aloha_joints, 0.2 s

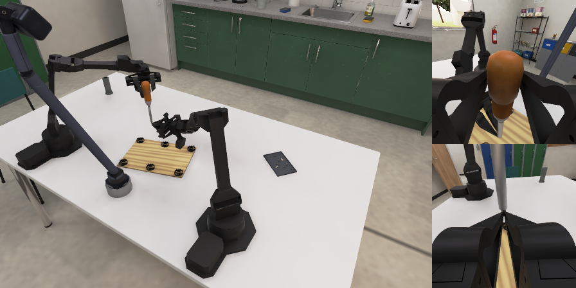R joints 52 21 109 112 45 48, 284 38 904, -9 96 -25, 100 9 -1, 2. L joints 39 17 82 82 90 80, 275 40 1080, -64 -76 -13, -77 64 0, 37. Camera -491 -757 1633, 68 40 -62, 52 -86 0
[0.674, 0.301, 1.437, 1.438, 1.573, 1.403, 0.55, 0.910, 0.370, 1.896, 1.951, 0.792, 0.839, 0.03]

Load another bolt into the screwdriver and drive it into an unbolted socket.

[0.674, 0.302, 1.443, 1.441, 1.571, 1.394, 0.49, 0.910, 0.370, 1.896, 1.950, 0.792, 0.839, 0.00]
